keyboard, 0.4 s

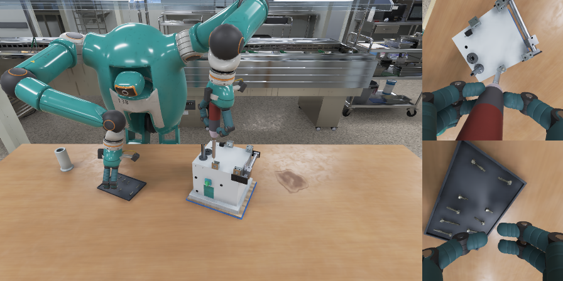R -342 566 608, -18 97 -14, 17 -11 -98, 11, tips 0 -15 130, 12 13 131, -12 14 130. L 12 321 561, -9 99 13, 53 15 -83, 21, tips 0 19 128, 12 -17 130, -12 -21 130. Base. Camera 607, 0 54 84, 100 0 0

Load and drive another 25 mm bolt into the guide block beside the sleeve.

L> f7 w1 x15
